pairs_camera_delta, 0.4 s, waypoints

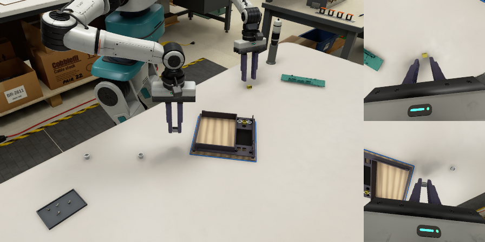R -23 24 1016, 1 79 61, -100 0 1, 18. L 291 -191 1350, 7 88 48, -93 23 -29, 36. Base. Camera 718, -1 -79 -61

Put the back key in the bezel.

R: position x=+61 y=+1 z=-9 rotation rx=-0.5 ry=-21.4 rz=-16.9 grip=-9 | L: position x=+0 y=+0 z=+0 rotation rx=+0.2 ry=-0.4 rz=+0.0
